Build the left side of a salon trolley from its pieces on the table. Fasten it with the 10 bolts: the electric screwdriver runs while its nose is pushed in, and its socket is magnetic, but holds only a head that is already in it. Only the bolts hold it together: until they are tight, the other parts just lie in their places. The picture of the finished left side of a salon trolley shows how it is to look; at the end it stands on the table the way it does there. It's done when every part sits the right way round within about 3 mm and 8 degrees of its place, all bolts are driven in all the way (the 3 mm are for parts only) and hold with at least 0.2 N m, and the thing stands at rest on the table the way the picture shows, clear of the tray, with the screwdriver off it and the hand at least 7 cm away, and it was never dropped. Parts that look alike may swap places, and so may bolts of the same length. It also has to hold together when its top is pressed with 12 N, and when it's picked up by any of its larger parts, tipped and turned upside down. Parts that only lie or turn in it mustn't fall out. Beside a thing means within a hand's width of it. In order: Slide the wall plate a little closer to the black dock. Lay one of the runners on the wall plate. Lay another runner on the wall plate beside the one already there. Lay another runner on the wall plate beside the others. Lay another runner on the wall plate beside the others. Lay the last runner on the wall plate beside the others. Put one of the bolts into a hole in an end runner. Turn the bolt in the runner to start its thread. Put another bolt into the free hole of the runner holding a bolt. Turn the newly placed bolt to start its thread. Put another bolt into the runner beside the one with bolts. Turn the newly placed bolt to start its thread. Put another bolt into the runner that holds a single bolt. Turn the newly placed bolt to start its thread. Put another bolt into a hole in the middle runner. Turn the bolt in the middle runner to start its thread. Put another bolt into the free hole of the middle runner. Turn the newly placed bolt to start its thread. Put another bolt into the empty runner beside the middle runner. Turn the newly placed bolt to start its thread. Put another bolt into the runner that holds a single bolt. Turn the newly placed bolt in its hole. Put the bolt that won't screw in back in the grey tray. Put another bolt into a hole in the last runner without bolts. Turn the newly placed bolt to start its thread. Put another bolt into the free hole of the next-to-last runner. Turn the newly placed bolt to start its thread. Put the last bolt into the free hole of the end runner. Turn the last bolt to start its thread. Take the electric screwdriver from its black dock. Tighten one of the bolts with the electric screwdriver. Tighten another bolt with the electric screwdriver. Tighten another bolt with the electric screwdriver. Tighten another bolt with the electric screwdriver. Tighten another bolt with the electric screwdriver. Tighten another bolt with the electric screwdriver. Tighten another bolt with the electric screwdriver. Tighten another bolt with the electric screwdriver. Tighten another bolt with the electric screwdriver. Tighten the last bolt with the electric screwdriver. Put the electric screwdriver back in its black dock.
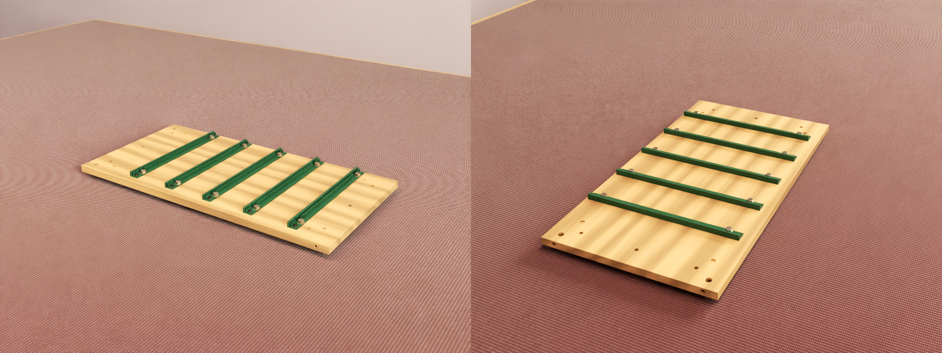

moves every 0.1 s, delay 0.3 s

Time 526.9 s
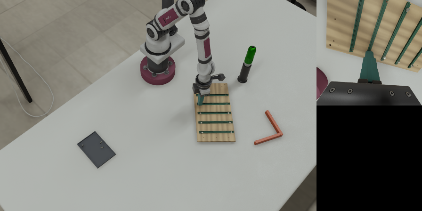C557 R550831470500600500502500400000

R500501500500534500500
R500500500500519500500
R500499500499500500500
R500498500499475500500
R500498500500456500500
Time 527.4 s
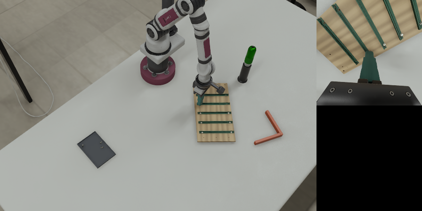C557 R550831470500600500436500423000

R500499500500446500500
R500500500500444500500
R500500500500442500500
R500500500500442500500
R500500500500442500500
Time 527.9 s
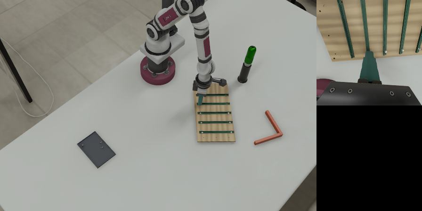C557 R550830470500600499504499400000

R500500500500442500500
R500501500500442501500
R500501500500449501500
R500502500500470500500
R500502500500496500500
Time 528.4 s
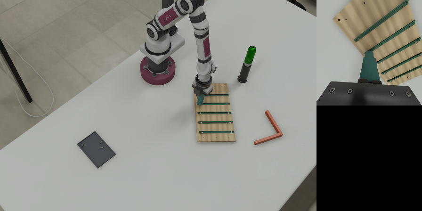C557 R550830471501600499589499454000

R500502500500525500500
R500501500500545500500
R500502500500555500500
R500502500500557500500
R500502500500558500500
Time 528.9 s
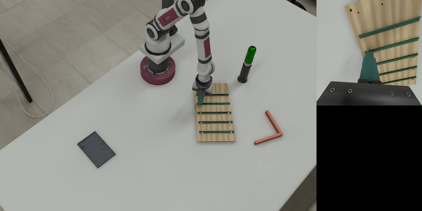C557 R550831471500600499586499448000

R500502500500558499500
R500502500500559499500
R500502500500559500500
R500502500500558500500
R501501500500552500500
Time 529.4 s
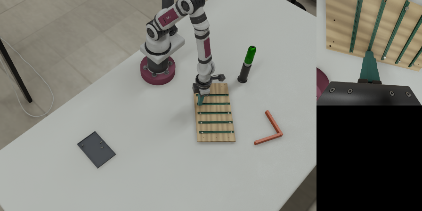C557 R550831470500600500499500400000

R501499500500531500500
R500497500
R498495502
R496493503
R494494505
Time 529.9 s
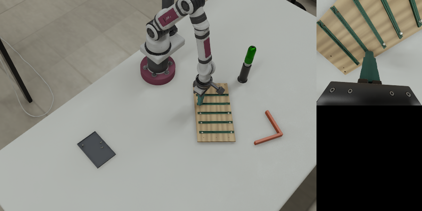C557 R550830470500600500436500424000

R494496505
hold
R499499501
hold
hold
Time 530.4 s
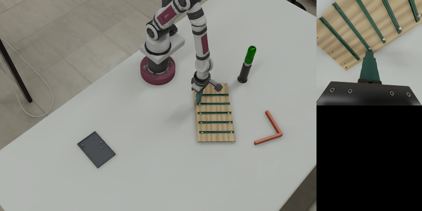C557 R548828472501600500436500423000

hold
hold
hold
hold
hold
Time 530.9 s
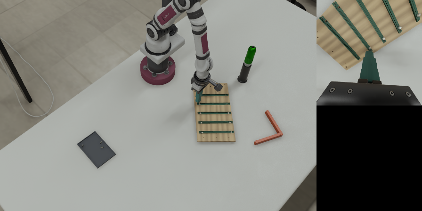C557 R548828472500600500436500423000

hold
hold
hold
hold
hold
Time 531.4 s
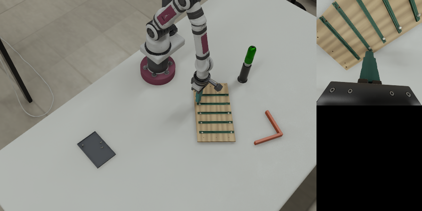C557 R548828472500600500436500423000

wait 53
R499500499
R497500498
R491499494500498500500
R484497488500496500500
R476497481500494501500
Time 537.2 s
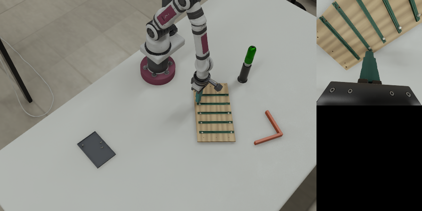C557 R547828472500600500436500423000

R468497474500493501500
R462497469500492501500
R460496467500491502514
R459496466499491502510
R458497467499491502500
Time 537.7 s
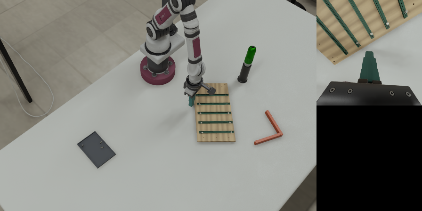C557 R536826463501600501443501418000

R458498468500491502500
R458499469500490503500
R457499470499490503500
R456500471499491503500
R455500471499491502500
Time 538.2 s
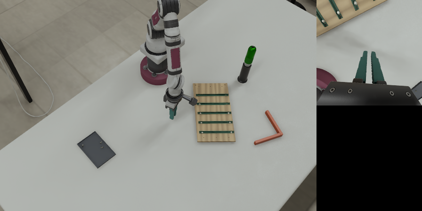C557 R514825446499600502457501410010

R454501473500491502500
R453502475500491502500
R452503476499490503500
R452503478499490503500
R452504480499491502500
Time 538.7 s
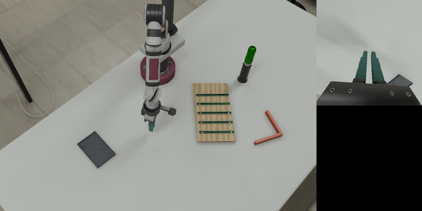C557 R491825432497600501473501404010

R451506482499491502500
R450507483499491502500
R450506485500491502500
R451506486500491502500
R457505489499492502500
